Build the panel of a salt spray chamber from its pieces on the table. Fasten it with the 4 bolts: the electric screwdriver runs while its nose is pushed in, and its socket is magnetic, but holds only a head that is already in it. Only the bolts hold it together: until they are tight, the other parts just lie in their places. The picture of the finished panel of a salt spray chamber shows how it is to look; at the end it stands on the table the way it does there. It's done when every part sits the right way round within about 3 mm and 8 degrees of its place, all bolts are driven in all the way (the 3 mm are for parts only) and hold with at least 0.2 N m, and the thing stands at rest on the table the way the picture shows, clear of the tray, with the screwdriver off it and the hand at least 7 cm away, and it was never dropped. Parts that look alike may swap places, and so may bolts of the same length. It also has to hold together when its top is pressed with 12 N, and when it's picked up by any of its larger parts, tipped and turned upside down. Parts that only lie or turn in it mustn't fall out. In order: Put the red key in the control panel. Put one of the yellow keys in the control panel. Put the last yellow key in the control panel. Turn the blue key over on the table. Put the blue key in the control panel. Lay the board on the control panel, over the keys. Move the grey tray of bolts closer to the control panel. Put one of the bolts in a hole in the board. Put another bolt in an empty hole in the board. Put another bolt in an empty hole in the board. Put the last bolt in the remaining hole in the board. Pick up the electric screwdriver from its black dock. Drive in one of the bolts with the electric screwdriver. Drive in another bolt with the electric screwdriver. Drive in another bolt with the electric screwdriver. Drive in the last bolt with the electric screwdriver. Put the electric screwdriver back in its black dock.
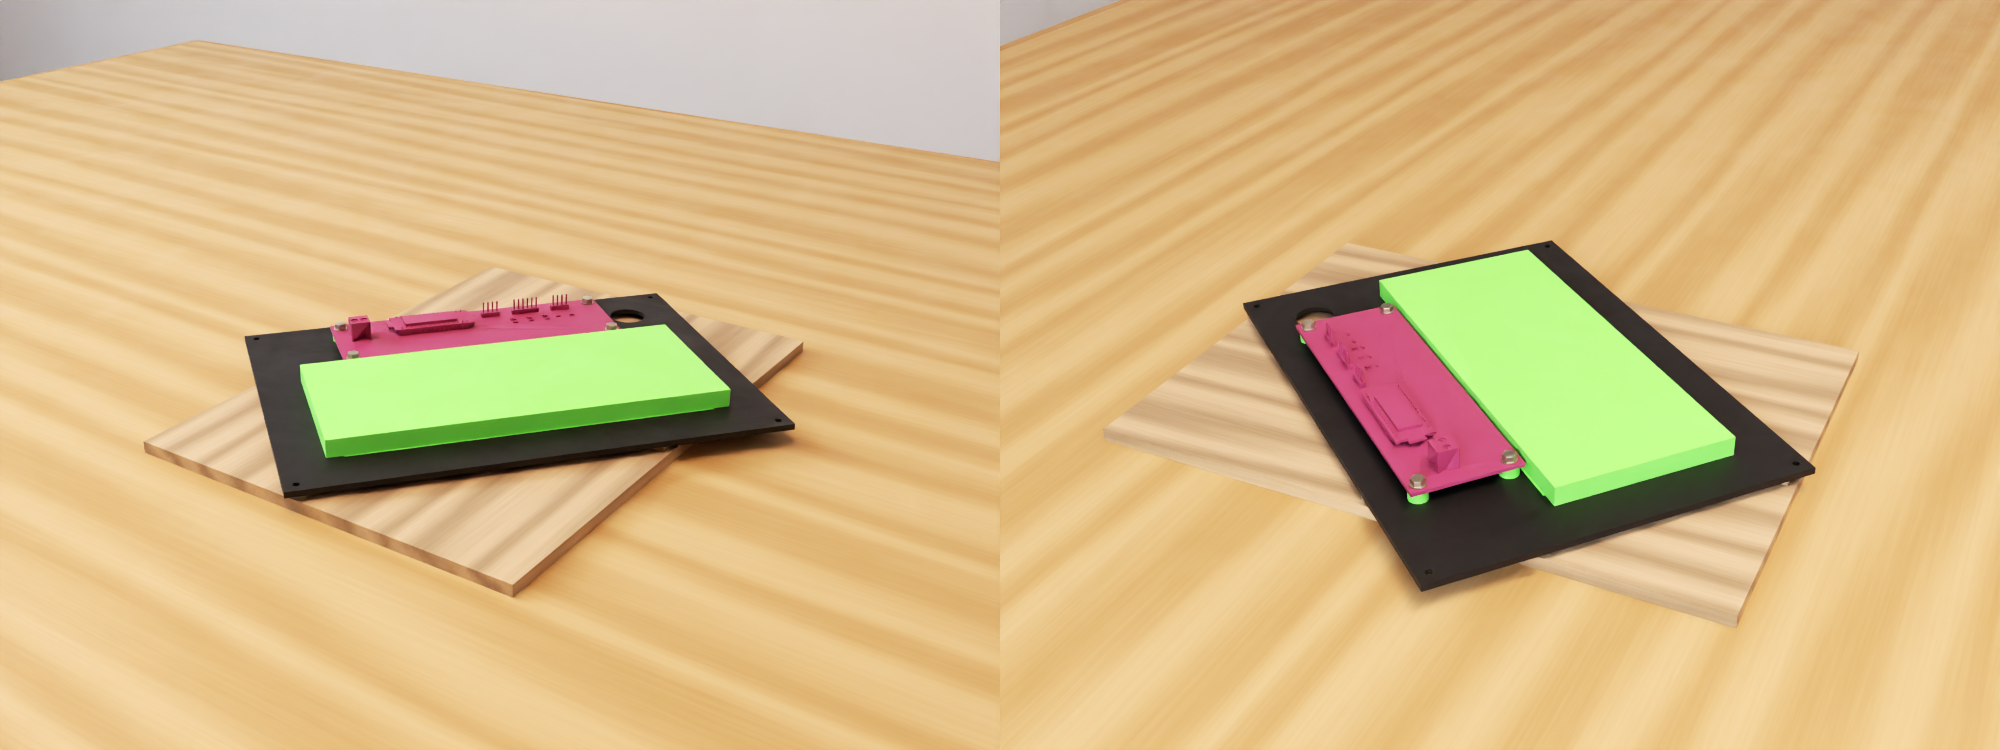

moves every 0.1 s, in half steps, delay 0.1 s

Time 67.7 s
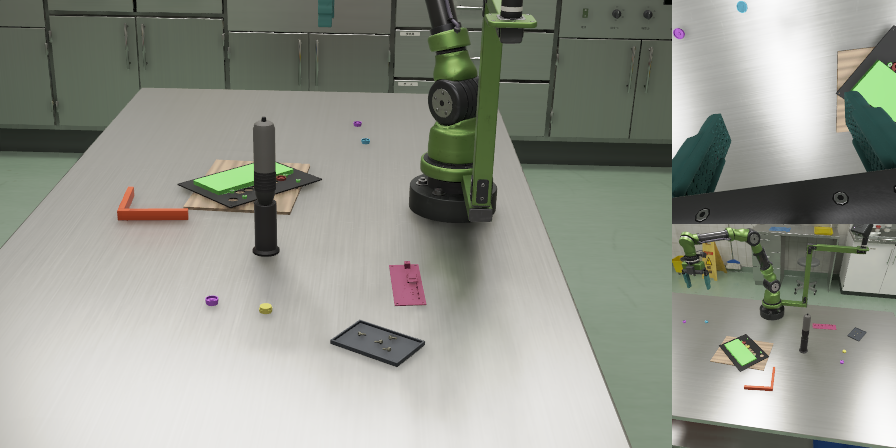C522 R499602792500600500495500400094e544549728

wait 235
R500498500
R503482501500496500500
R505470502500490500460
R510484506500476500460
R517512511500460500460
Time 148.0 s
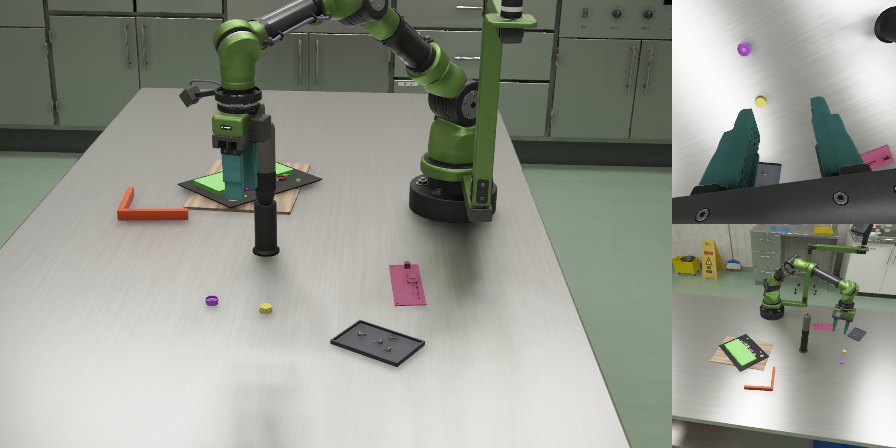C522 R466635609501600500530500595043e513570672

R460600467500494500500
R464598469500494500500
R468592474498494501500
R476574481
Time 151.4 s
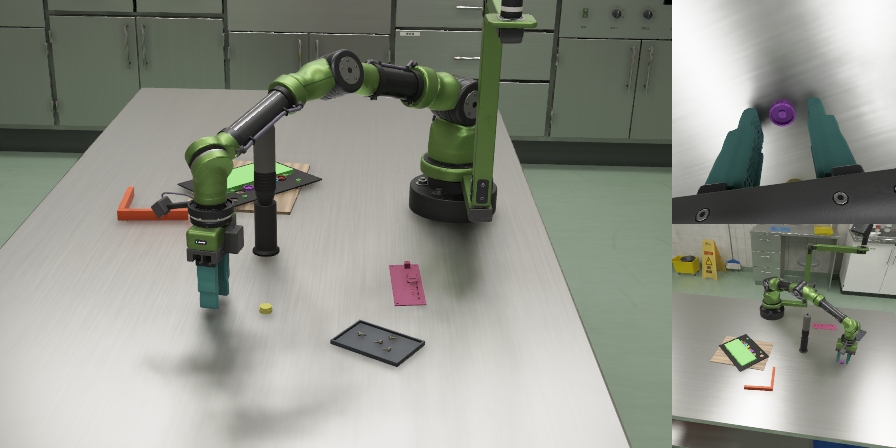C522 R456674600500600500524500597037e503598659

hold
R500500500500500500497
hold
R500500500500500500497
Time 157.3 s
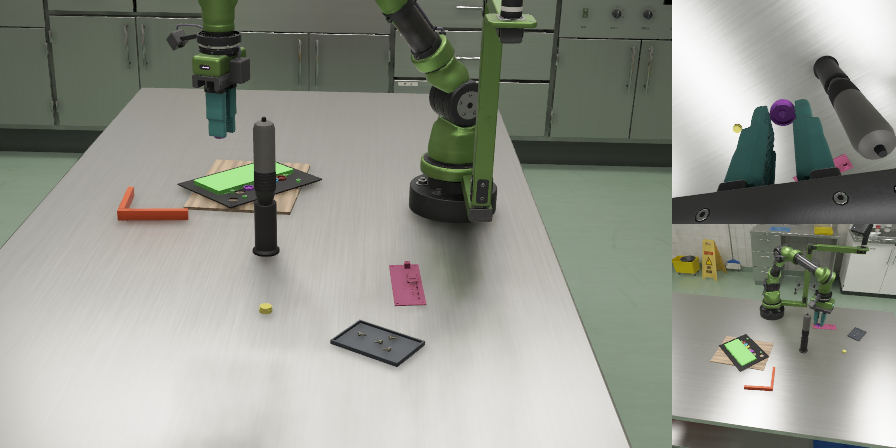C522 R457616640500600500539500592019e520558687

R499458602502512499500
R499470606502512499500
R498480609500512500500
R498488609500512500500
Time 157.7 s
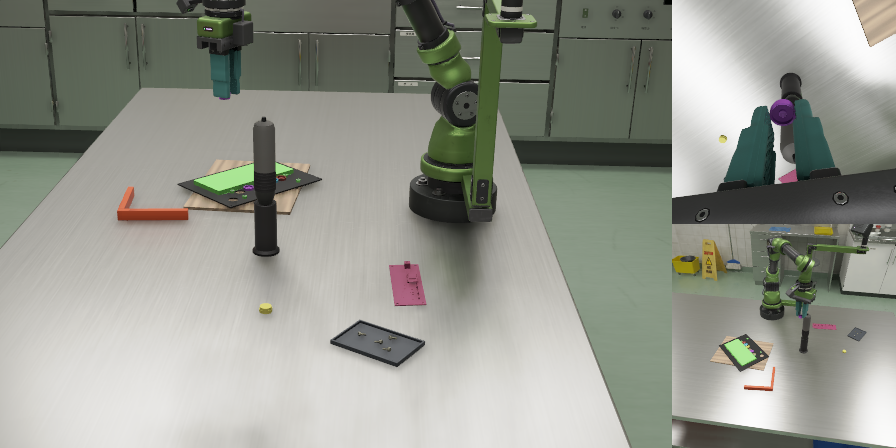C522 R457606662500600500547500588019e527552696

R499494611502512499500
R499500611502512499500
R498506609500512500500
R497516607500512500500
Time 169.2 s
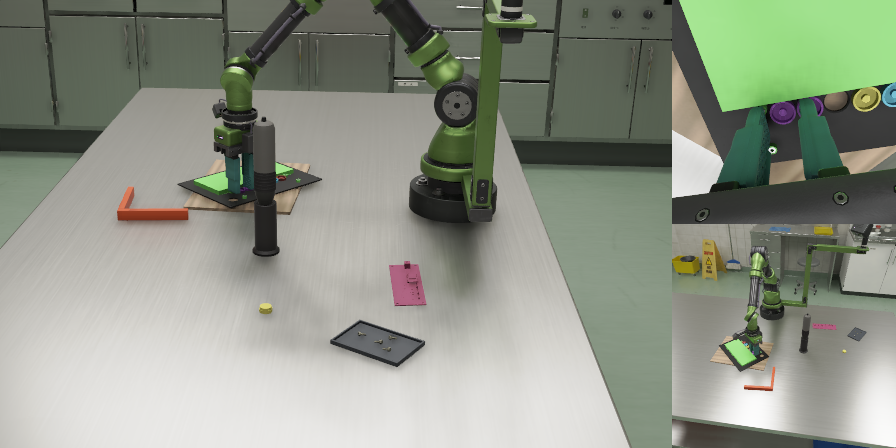C522 R457671716500600500573500568026e514560714

hold
hold
hold
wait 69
R502494499
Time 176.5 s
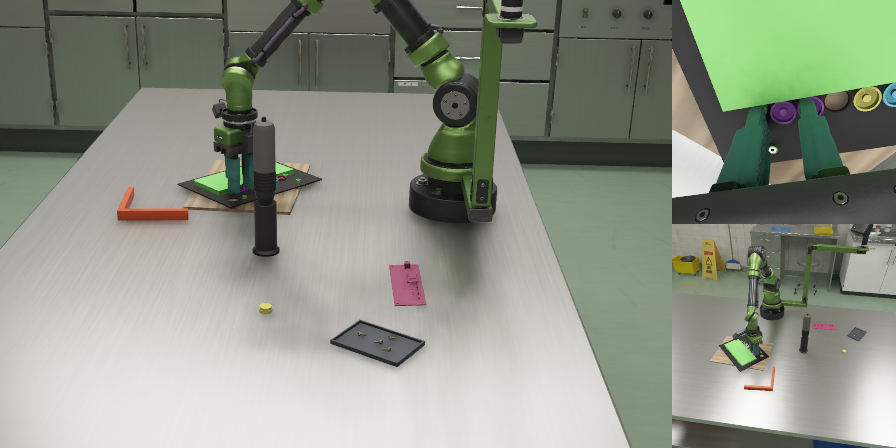C522 R457671716500600500573500568026e514560717

R504474495500502500500
R513454486500508500513
R532448466500518500500
R548454446500524500500
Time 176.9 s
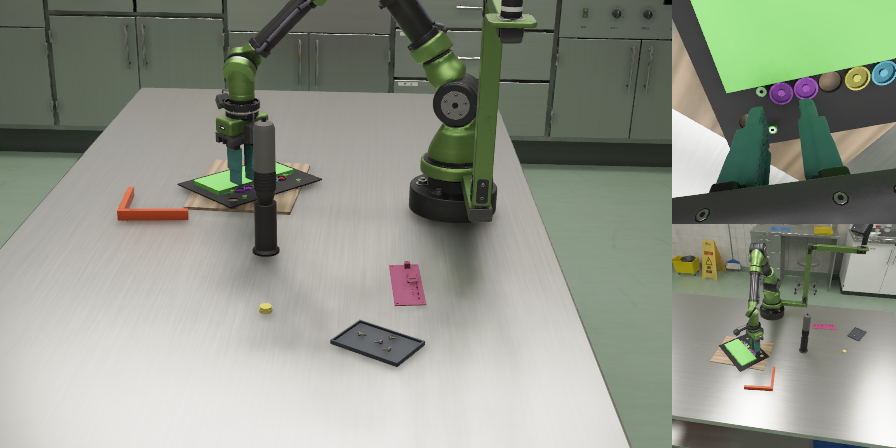C522 R459666714500600500575500566026e518557716

R560466433500524500500
R567478425499522498500
R569486421499522498500
R571492420500524500500
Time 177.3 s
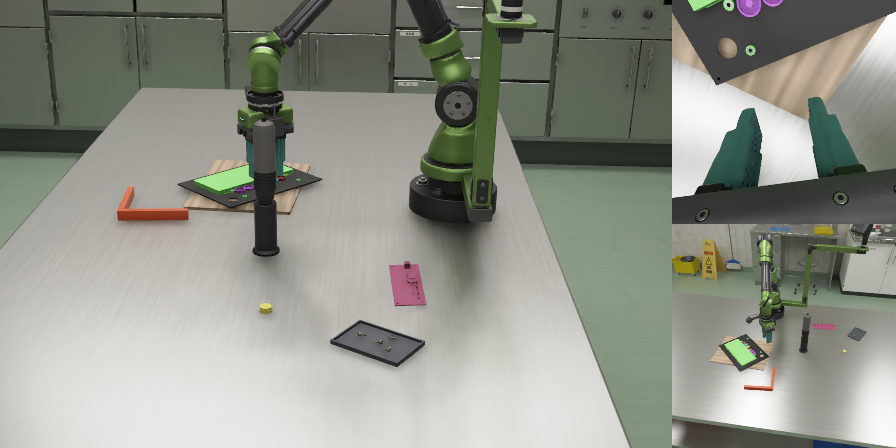C522 R473657698500600500586500550039e530550708

R571496420500526500500
R569496421499528498500
R569496419499532498500
R569498419499534498500
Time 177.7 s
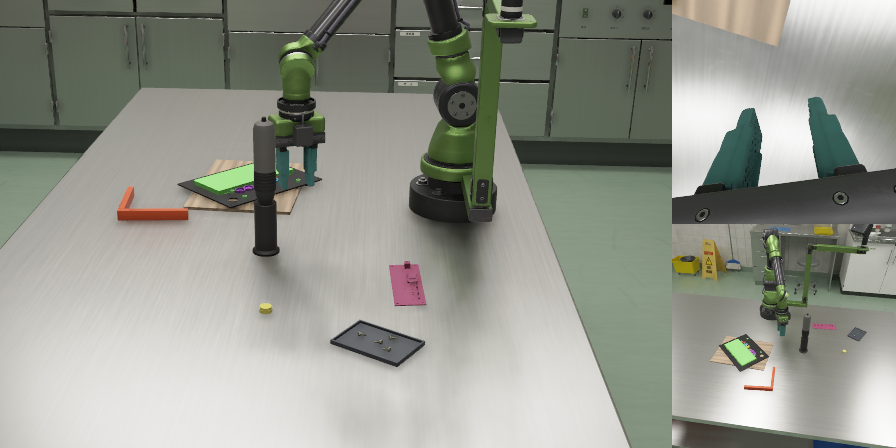C522 R488656681500600500595500532039e540546703

R569498419499536498500
R569500419500538500500
R565502417500542500500
R555502411493544499500
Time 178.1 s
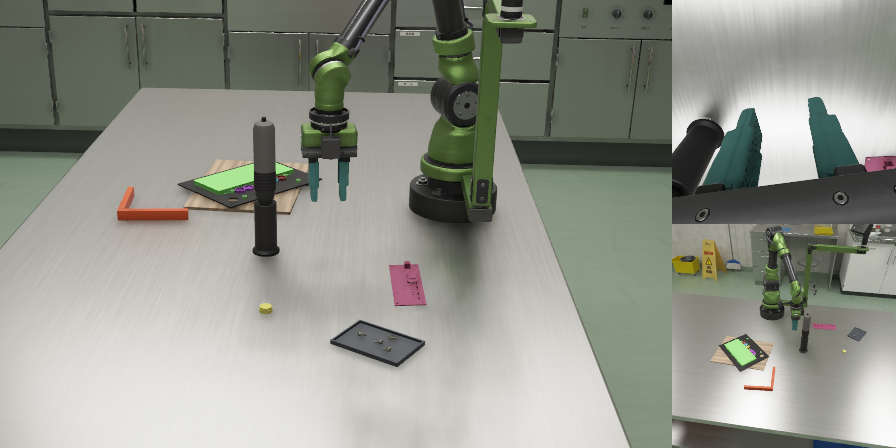C522 R502656663500600500600500505039e546545699

R536502400482546500500
R514506392471544504500
R487508387462540509500
R463508391457536513500
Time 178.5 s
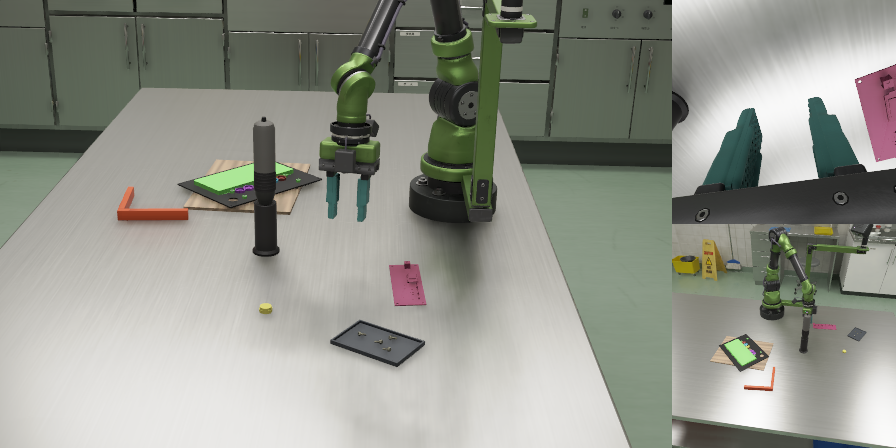C522 R508657641496599486596500473039e545546695

R446506395458532515500
R437506400459526517500
R431508405462522518500
R428508409465520518500
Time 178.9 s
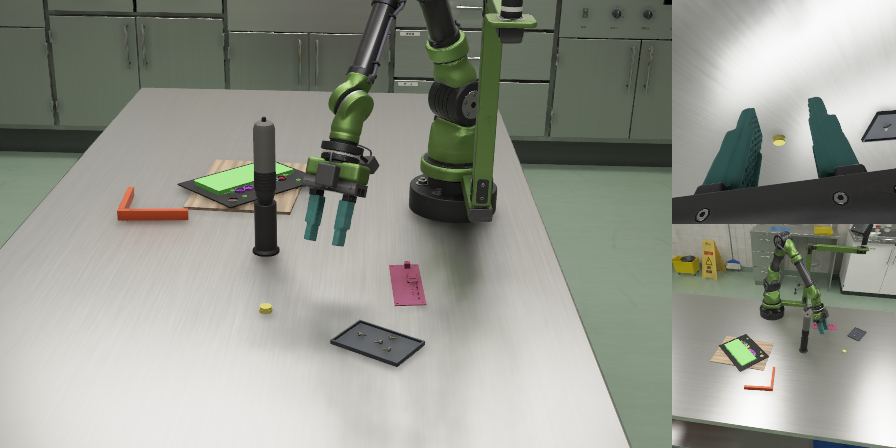C522 R498658622481591464589500454039e538549687

R426510410467520519500
R428512413470518520500
R435516423471514522500
R446520440473510521500
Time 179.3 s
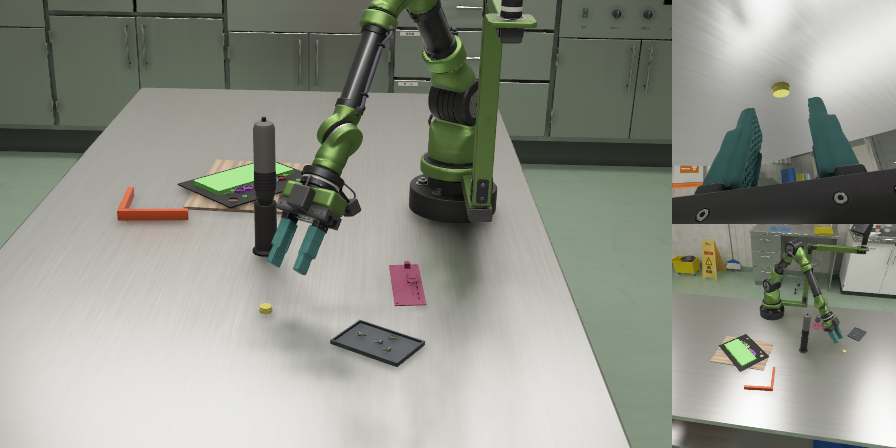C522 R484661603464577448582499442039e533556673

R463522463480506517500
R476520481486502512500
R486516491492500506500
R492512497
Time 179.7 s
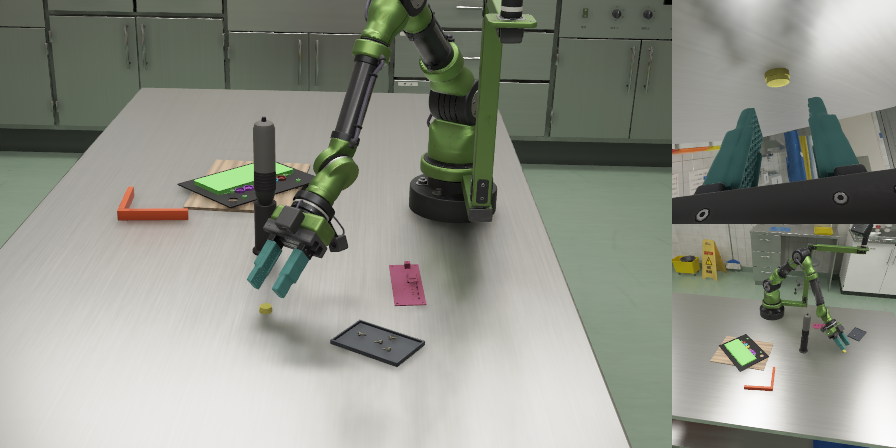C522 R476665593453564439579500439039e529564663

R496508500499500503500
R498504501
R500502500
R500502500
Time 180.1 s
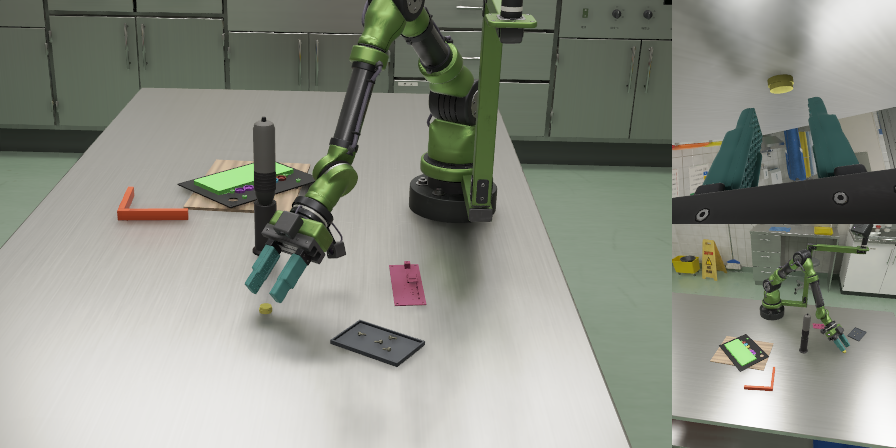C522 R475667593452562438579500439039e528566662

hold
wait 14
R499504498500500500497
R498516496
R499524494
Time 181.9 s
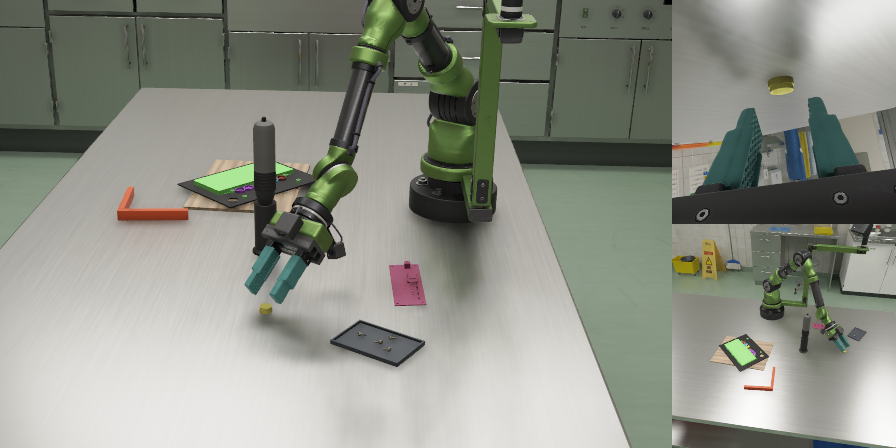C522 R475668593452562438579500439039e528566661

R500520496497500499497
R499512498
R500506500500500500497
hold
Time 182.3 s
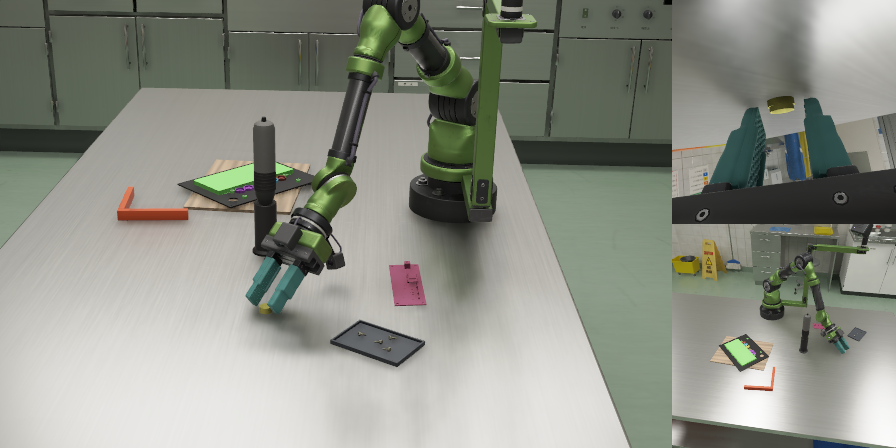C522 R475672592452561437579499439034e525569659

R500500500500500500497
hold
R500500500500500500497
hold
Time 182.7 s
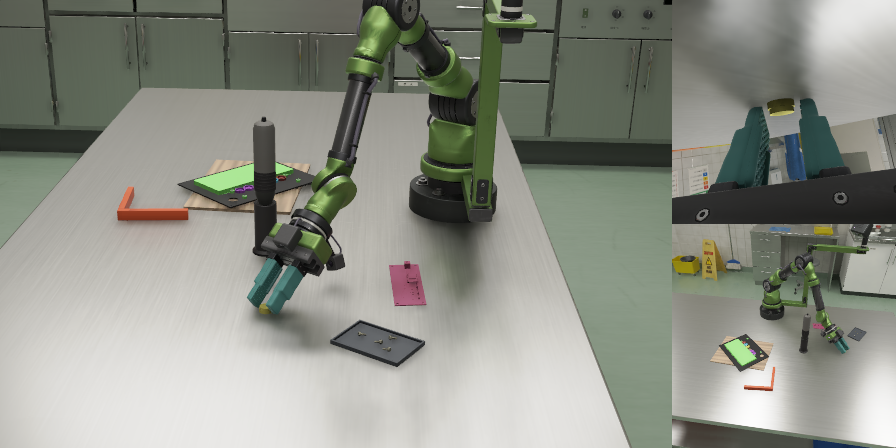C522 R475672592452561437579500439027e525569659

R498500501500500500497
hold
R500500500500500500497
hold
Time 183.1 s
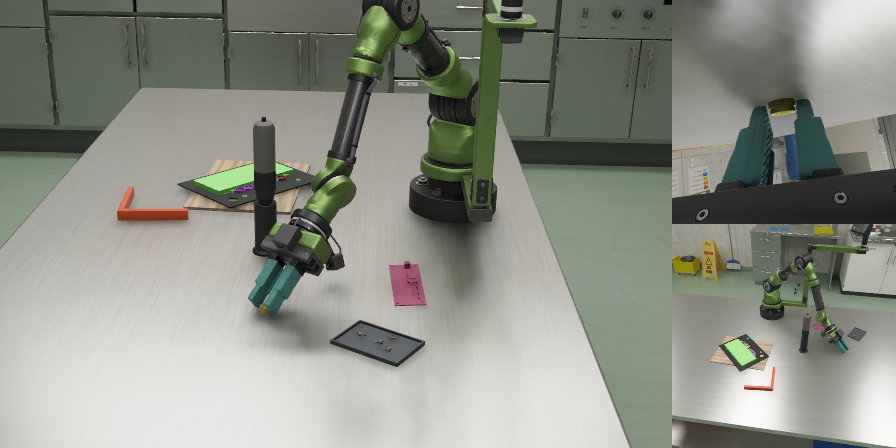C522 R475672592452561437579500439021e525569659

R500500500500500500497
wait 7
Re482500514
R500496500502500499500
R499480503511498494500
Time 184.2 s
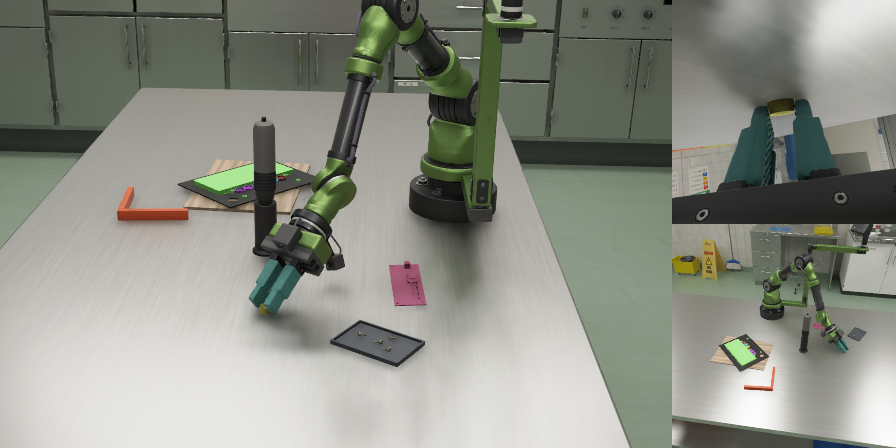C522 R475672592452561437579500439020e524570660

R500462504520492492500
R499458516536482491500
R500466527549472490500
R498478535554466490500
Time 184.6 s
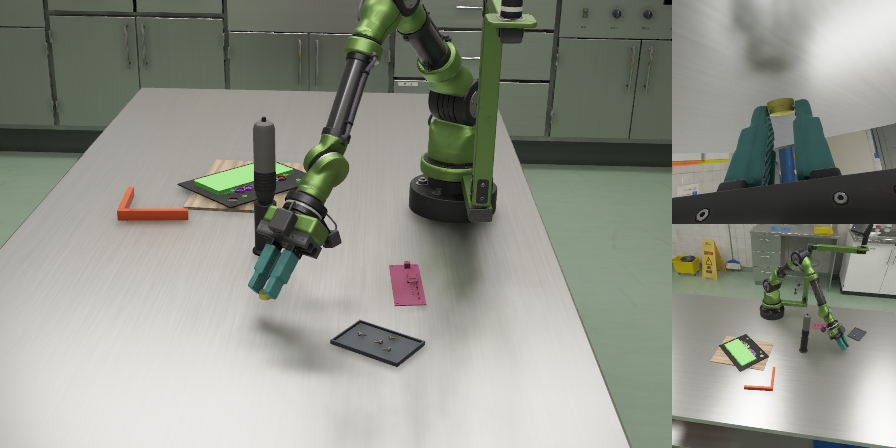C522 R475666593459573445583504444020e527564665

R498490539554464492500
R499496541554464492500
R501500540554464492500
R499502541553462493500
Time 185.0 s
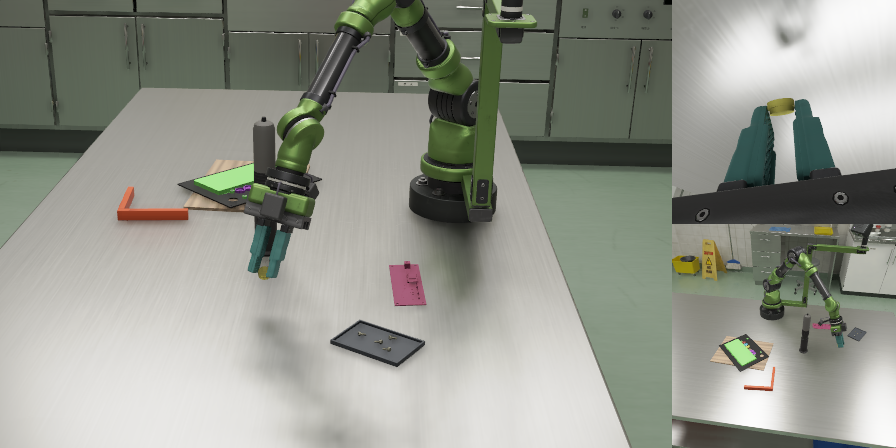C522 R475662601476592470595515473020e525563669

R497506542553462493500
R495508543553462493500
R497510542553462493500
R497516542551462494500
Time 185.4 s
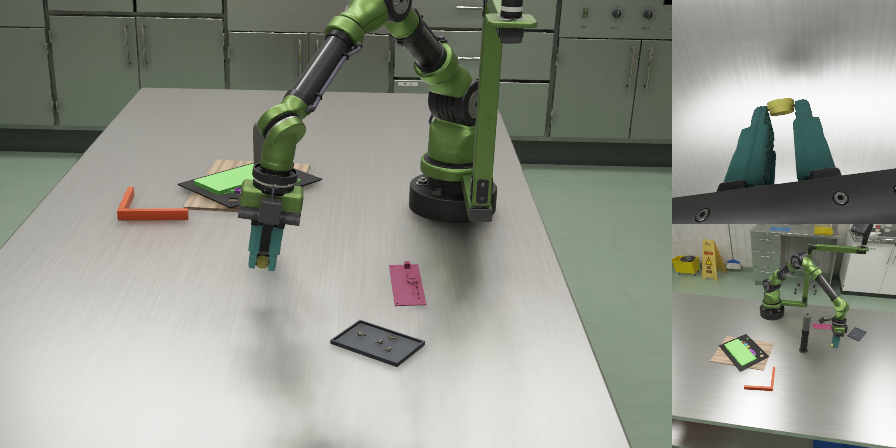C522 R474663609485599498599515503020e522568663

R496524540549464495500
R495532530538474496500
R496534518523484497500
R497528508511492499500e489520492
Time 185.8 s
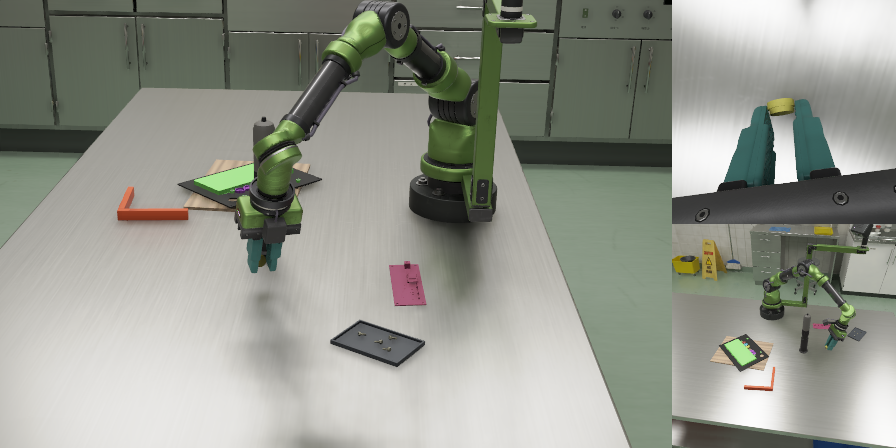C522 R473667618486594530594503533020e521577655

R499518503
R500512500
R502508499
hold
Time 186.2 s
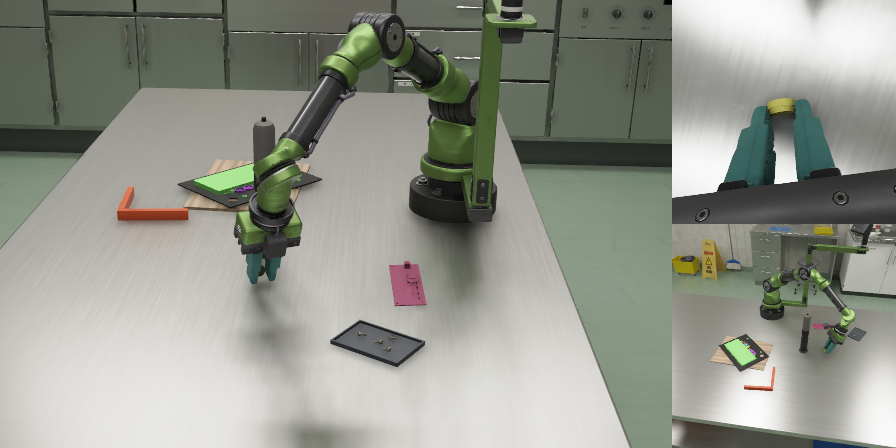C522 R473672619485592536592500538020e519581654

R500500500
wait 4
R500502500
R500504500500500500518
R500504500
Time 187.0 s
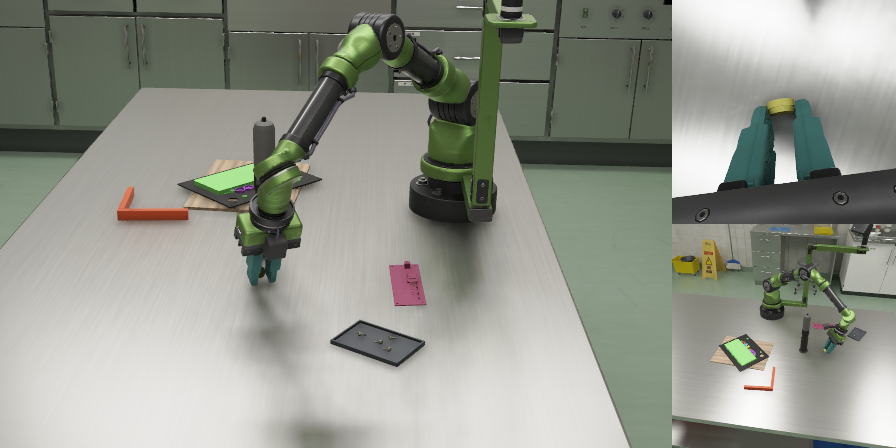C522 R473673619486592536593500538020e519581654

R500502500
hold
hold
hold
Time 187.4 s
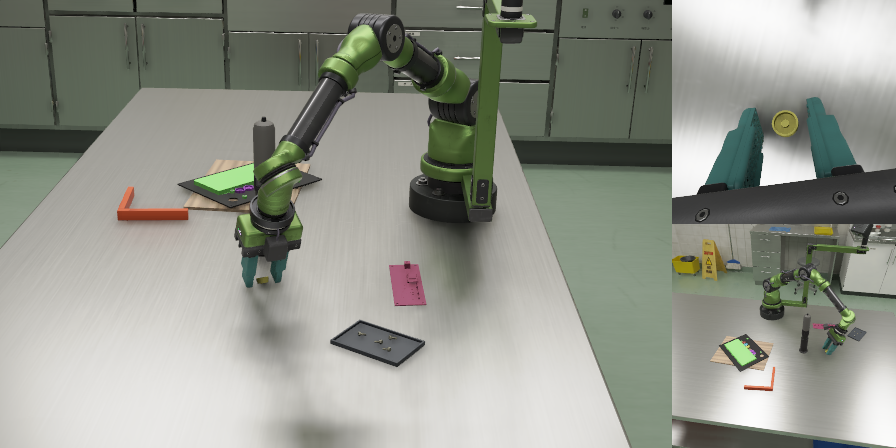C522 R473674619486592536593500538037e519581654

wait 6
R500500500500500500506
R501492497492500497500
R502480495480500492500
R502478495468500487500
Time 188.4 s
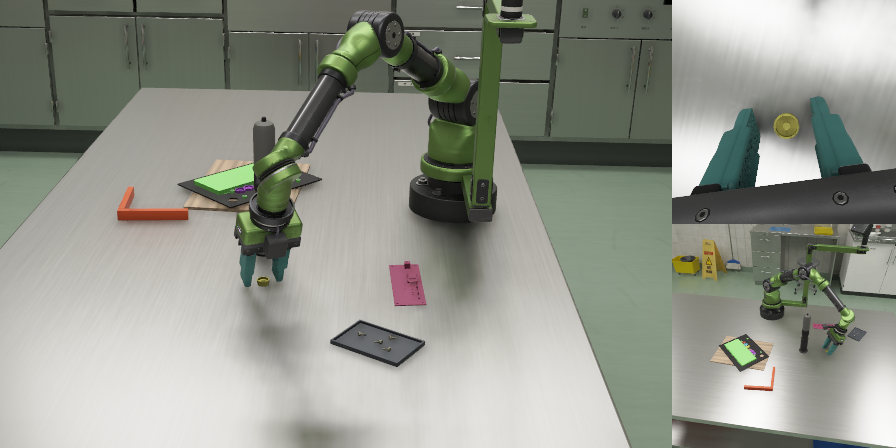C522 R473673619486593534593500538043e519580655

R504484491462500484500
R504488491465500484500
R503490494473500487500
R500494496482500491500
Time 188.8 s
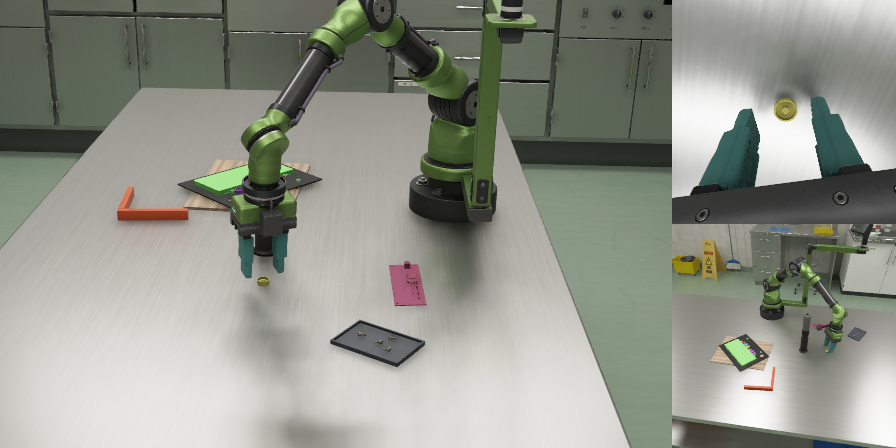C522 R474669617497600507593500538043e515572666

R501496497488500495500
hold
hold
hold
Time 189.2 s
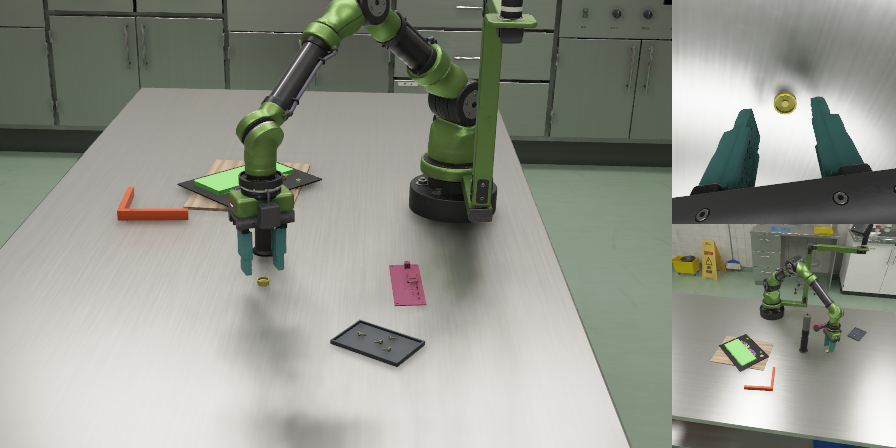C522 R474668617500600500593500538043e514571670

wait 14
R500500500500500500497
R500510500
R504524498
R504528498499500498497
R502520499
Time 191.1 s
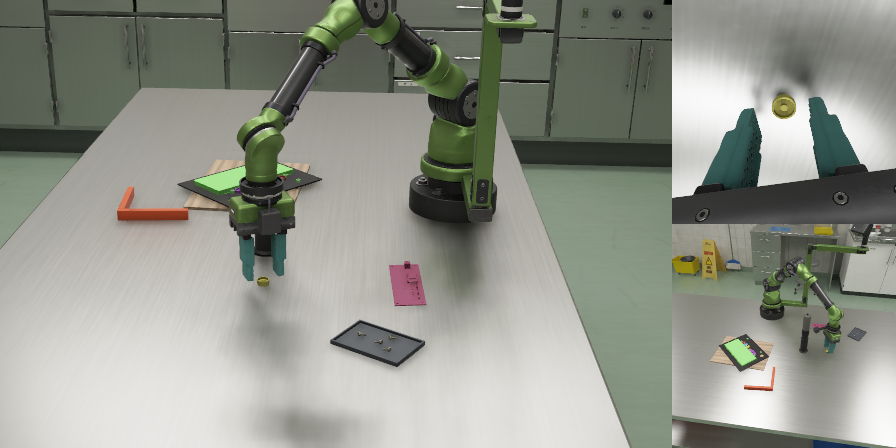C522 R474671616500600500593500538037e513572669

R499510498498500501497
R500504500
R500500500500500500497
hold
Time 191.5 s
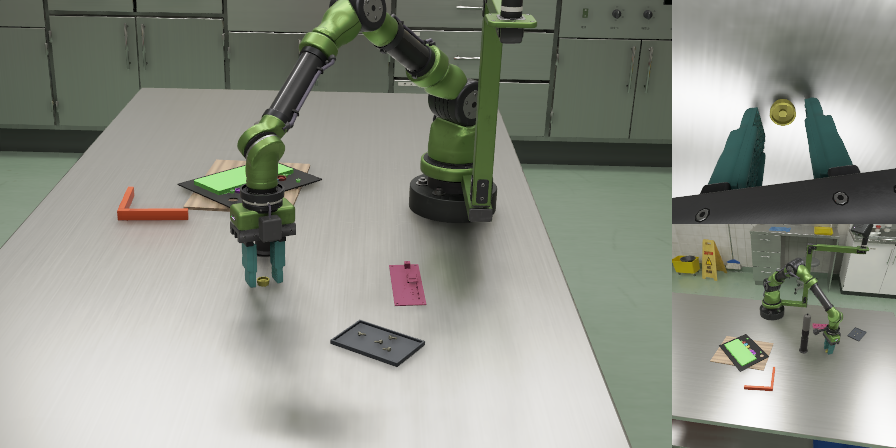C522 R474673616500600499593500538031e512573669

R500500500500500500497
hold
R500500500500500500497
hold
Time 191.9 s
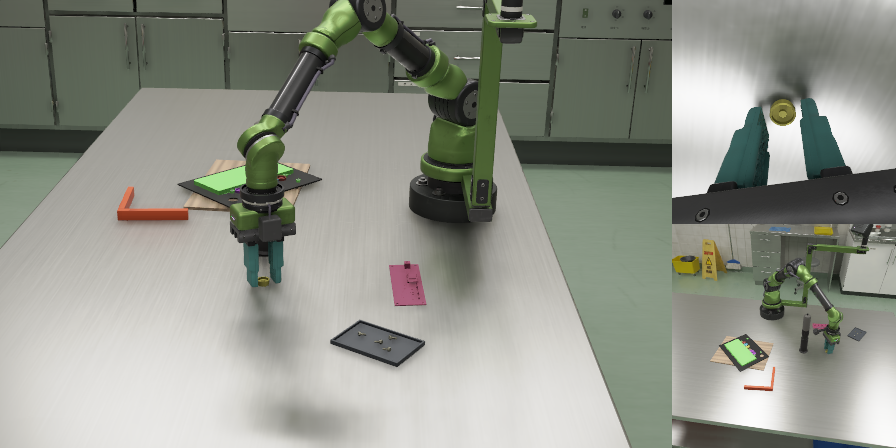C522 R474673616501600499593500538028e512573669

R500500500500500500497
hold
R500500500500500500497
hold
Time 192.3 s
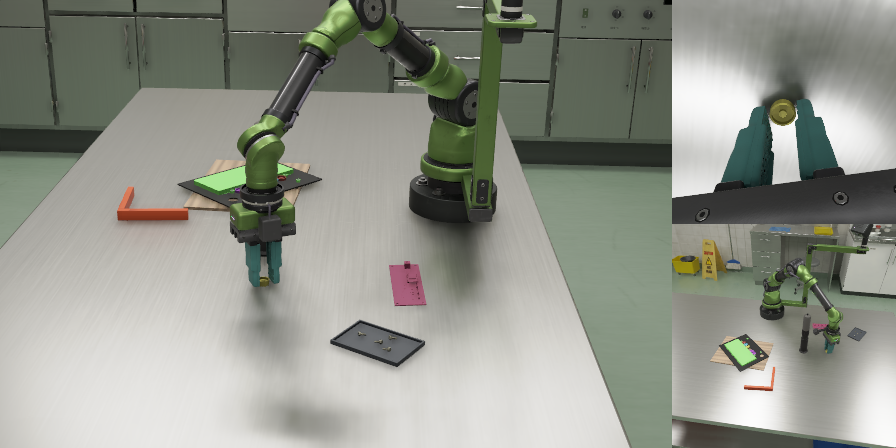C522 R474673616501600499593500538020e512573669

R500500500500500500497
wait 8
Re494502505
hold
hold
hold
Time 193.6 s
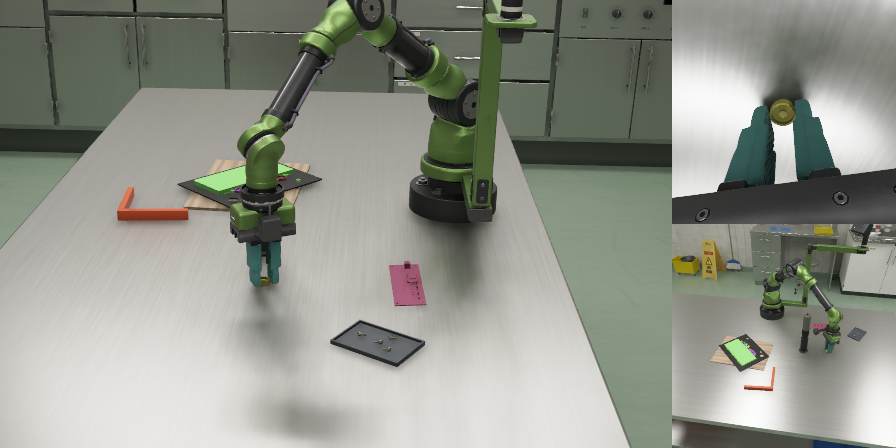C522 R474673616501600499593500538019e511573670

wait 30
R501496497
R510480493
R521458489
R541440497500498500500
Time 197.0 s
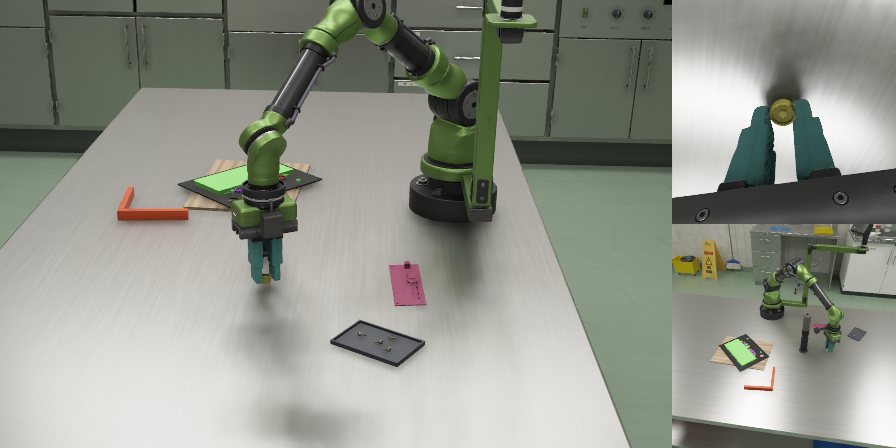C522 R476670615501600499593500538019e512572670

R561432509500496500500
R574438529500494500500
R578452550502492499500
R574464570502492499500
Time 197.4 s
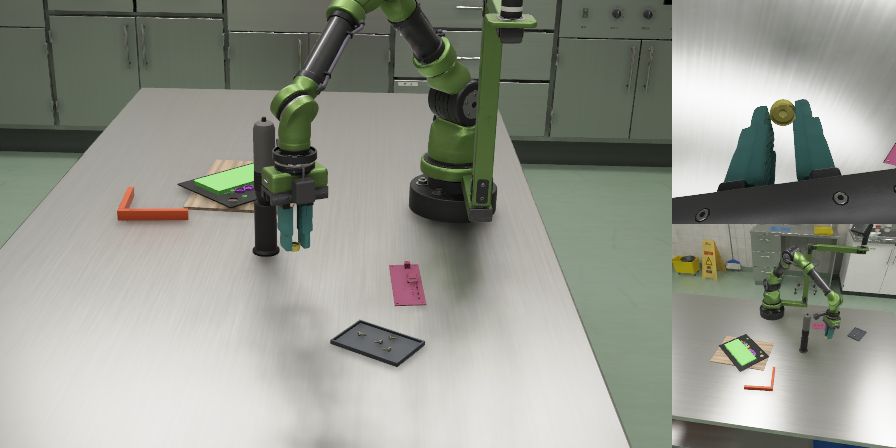C522 R489657619500600499591500541019e522561675

R567472582502492499500
R555482593502492499500
R544488601499492498500
R530494606499492498500
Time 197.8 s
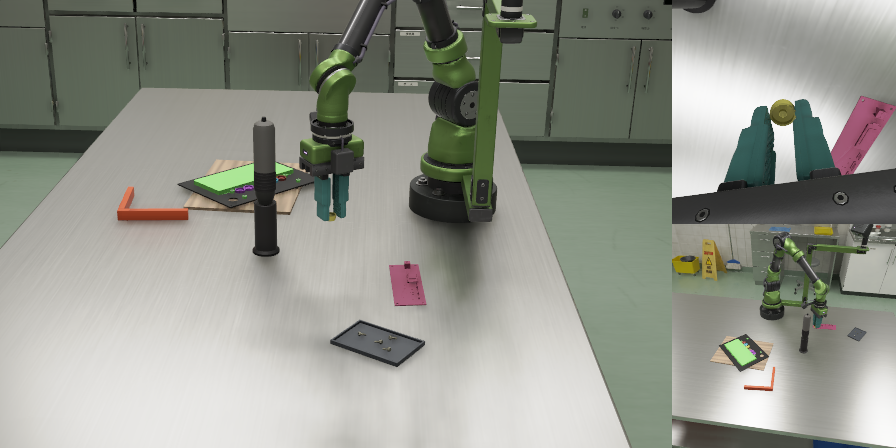C522 R503652637500600499589500547019e536550688

R518498608502492499500
R503500609502490499500
R492500610502490499500
R477500607502490499500
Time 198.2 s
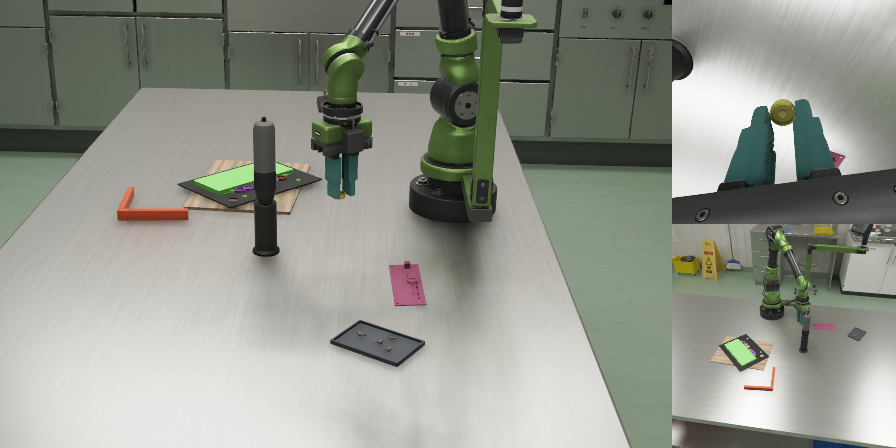C522 R506651660500600499585501552019e550544699

R463502603502490499500
R449502597502490499500
R440504592500490500500
R436508590500492500500
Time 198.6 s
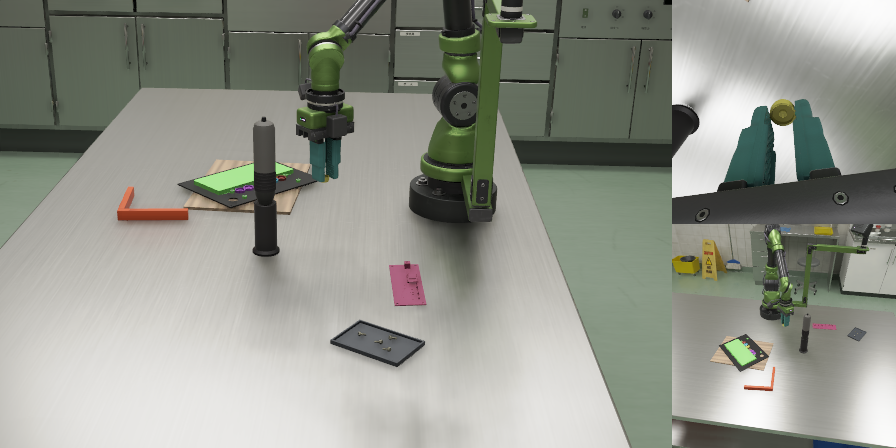C522 R497651681501600499581500558019e554544702

R433512589503492501500
R431516588503492501500
R431518588501492502500
R432522587501494502500
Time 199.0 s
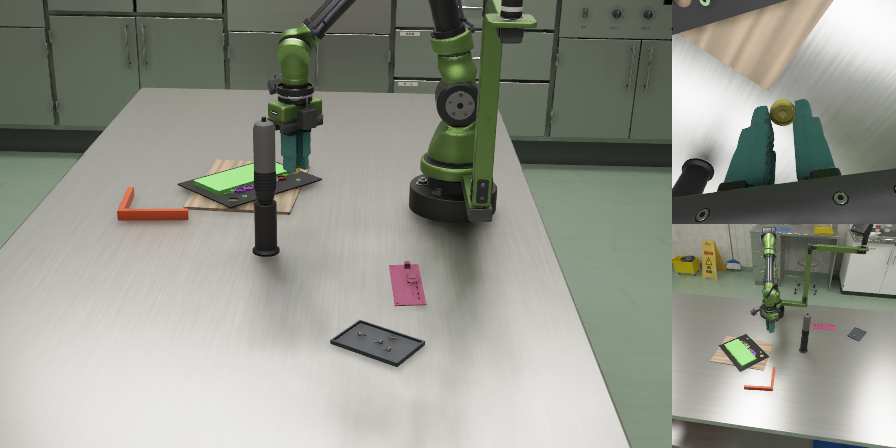C522 R485653698501600499578500563019e543545705

R433526584500496500500
R436530576500496500500
R443534564501496502500
R460532545501496502500
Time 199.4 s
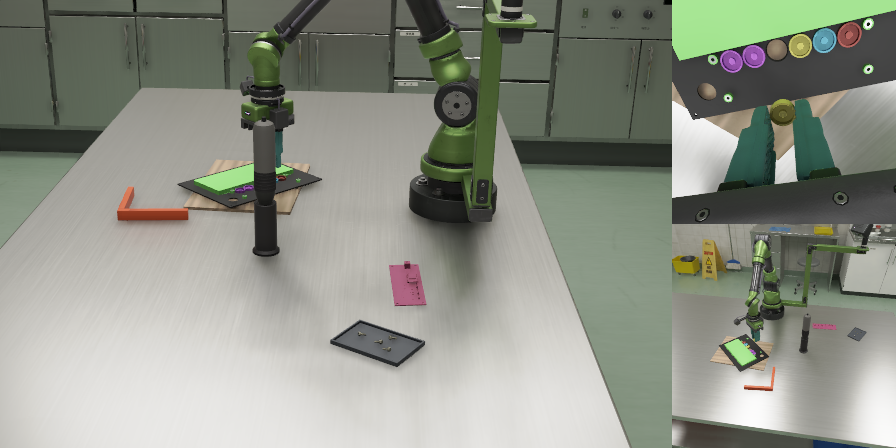C522 R470660718501600499575500566019e529550711

R475528526
R489522513501498502500
R496518505
R498512501
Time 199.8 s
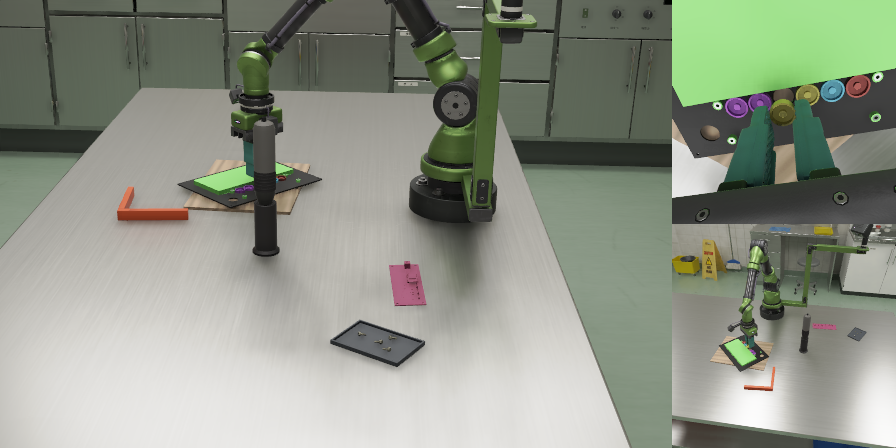C522 R465666723500600499574500568019e522555715

R500506500
R500504500
R500502500
hold
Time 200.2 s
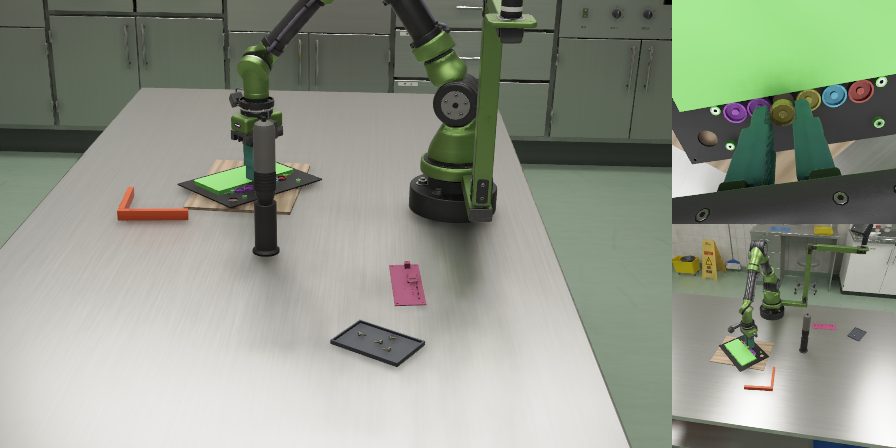C522 R465667723500600499574500568019e521555715

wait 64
R500508500
R500516500
R500516500
R500512500
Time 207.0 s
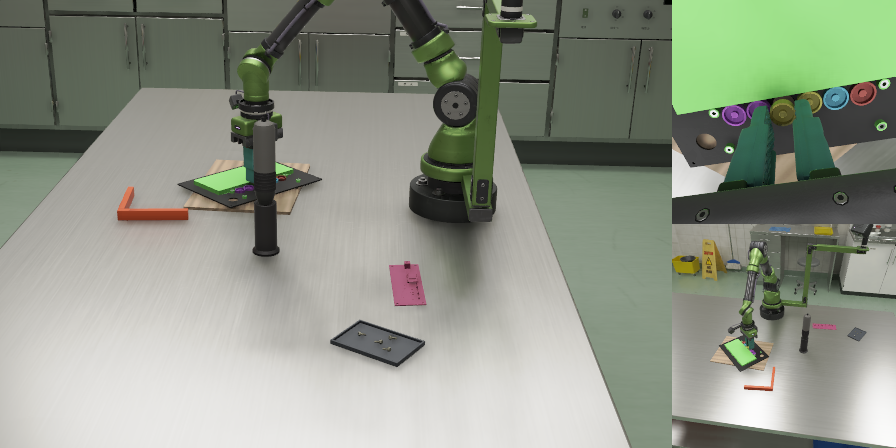C522 R465669723500600499574501568019e520556716

hold
hold
hold
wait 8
R502500499501500497500
